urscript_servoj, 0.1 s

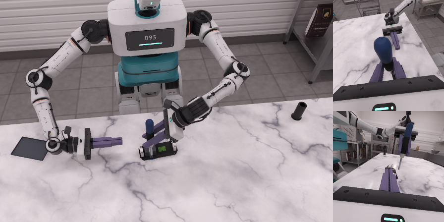R joints 43 57 -65 74 -17 74 -111, 456 -178 838, 1 100 -7, 100 -1 0, 2. L joints 76 20 -68 75 105 -71 -46, 522 -70 912, -8 -71 -70, -100 9 2, 30. Torso joints 277. Base. Camera 1164 -101 1821, -65 11 -76, 16 99 0
servoj([0.7518, 0.9958, -1.1359, 1.2975, -0.3027, 1.2856, -1.9383]) # right
rq_move(251) # right
servoj([1.3201, 0.3450, -1.1858, 1.3077, 1.8347, -1.2311, -0.8040]) # left
rq_move(195) # left
set_torso([0.277])
set_base([0.000, 0.000, 0.0000])

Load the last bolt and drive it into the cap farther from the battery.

servoj([0.7509, 0.9968, -1.1356, 1.2987, -0.3022, 1.2853, -1.9392]) # right
rq_move(255) # right
servoj([1.3468, 0.3492, -1.2046, 1.3815, 1.7852, -1.1902, -0.6641]) # left
rq_move(255) # left
set_base([0.000, 0.000, 0.0001])
